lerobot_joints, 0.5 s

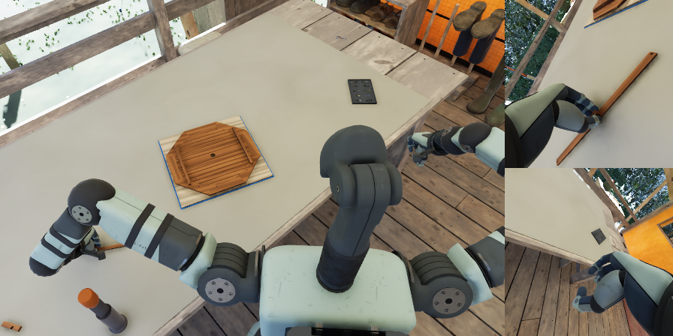R joints 147 59 41 115 52 -1 -47, 501 -287 152, 0 0 -100, 98 17 0, 17, tips 14 19 91, 14 60 91, 6 37 62, -8 34 55. L joints 150 53 -83 93 -59 -7 -49, 234 640 16, 0 0 -100, -98 -22 0, 5, tips 13 -29 105, 18 -46 105, 3 -46 106, -10 -40 102. Torso joints 599. Base. Camera -213 113 994, 61 7 -79, 6 -100 -4
{"right_j1.pos": 146.9, "right_j2.pos": 58.8, "right_j3.pos": 41.3, "right_j4.pos": 114.7, "right_j5.pos": 52.4, "right_j6.pos": -1.0, "right_j7.pos": -47.4, "right_grip.pos": 21, "right_thumb_x.pos": 13.9, "right_thumb_y.pos": 18.7, "right_thumb_z.pos": 90.7, "right_index_x.pos": 14.3, "right_index_y.pos": 59.9, "right_index_z.pos": 91.3, "right_middle_x.pos": 5.6, "right_middle_y.pos": 36.7, "right_middle_z.pos": 62.4, "right_ring_x.pos": -8.4, "right_ring_y.pos": 33.8, "right_ring_z.pos": 55.3, "left_j1.pos": 150.3, "left_j2.pos": 52.9, "left_j3.pos": -83.5, "left_j4.pos": 92.7, "left_j5.pos": -59.0, "left_j6.pos": -6.8, "left_j7.pos": -48.7, "left_grip.pos": 6, "left_thumb_x.pos": 12.6, "left_thumb_y.pos": -28.6, "left_thumb_z.pos": 104.6, "left_index_x.pos": 18.0, "left_index_y.pos": -46.0, "left_index_z.pos": 105.5, "left_middle_x.pos": 2.9, "left_middle_y.pos": -45.5, "left_middle_z.pos": 105.8, "left_ring_x.pos": -10.4, "left_ring_y.pos": -39.8, "left_ring_z.pos": 102.2, "t1.pos": 599.2, "forward.pos": 0.0, "left.pos": 0.0, "turn_left.pos": 0.0}

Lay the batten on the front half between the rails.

{"right_j1.pos": 146.9, "right_j2.pos": 58.8, "right_j3.pos": 41.3, "right_j4.pos": 114.7, "right_j5.pos": 52.4, "right_j6.pos": -1.0, "right_j7.pos": -47.4, "right_grip.pos": 22, "right_thumb_x.pos": 13.7, "right_thumb_y.pos": 18.5, "right_thumb_z.pos": 90.7, "right_index_x.pos": 14.4, "right_index_y.pos": 59.9, "right_index_z.pos": 91.3, "right_middle_x.pos": 5.6, "right_middle_y.pos": 37.0, "right_middle_z.pos": 61.8, "right_ring_x.pos": -8.4, "right_ring_y.pos": 33.3, "right_ring_z.pos": 55.7, "left_j1.pos": 151.5, "left_j2.pos": 50.4, "left_j3.pos": -85.8, "left_j4.pos": 93.2, "left_j5.pos": -60.6, "left_j6.pos": -8.3, "left_j7.pos": -47.2, "left_grip.pos": 0, "left_thumb_x.pos": 12.7, "left_thumb_y.pos": -33.7, "left_thumb_z.pos": 103.4, "left_index_x.pos": 17.5, "left_index_y.pos": -43.5, "left_index_z.pos": 105.4, "left_middle_x.pos": 3.2, "left_middle_y.pos": -43.2, "left_middle_z.pos": 104.9, "left_ring_x.pos": -10.4, "left_ring_y.pos": -40.5, "left_ring_z.pos": 102.1, "t1.pos": 599.2, "forward.pos": 0.2, "left.pos": -0.1, "turn_left.pos": 0.0}
